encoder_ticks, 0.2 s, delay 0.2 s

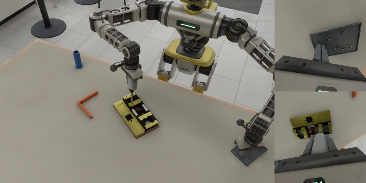R joints 92 40 -89 105 -88 92 -85, 429 -146 944, 1 0 -100, -50 -87 0, 38. L joints 57 64 -71 79 -102 77 -132, 451 431 781, 0 0 -100, -56 83 0, 2. Torso joints 379. Base. Camera 1163 249 1799, -61 -30 -74, -45 89 0
3092,2505,1041,3248,1045,3098,1084,38,2701,2776,1237,2952,892,2922,551,2,379,0,0,2048

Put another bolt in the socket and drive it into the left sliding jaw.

3085,2507,1037,3248,1039,3090,1083,28,2712,2768,1269,2981,989,2981,609,0,379,0,0,2048
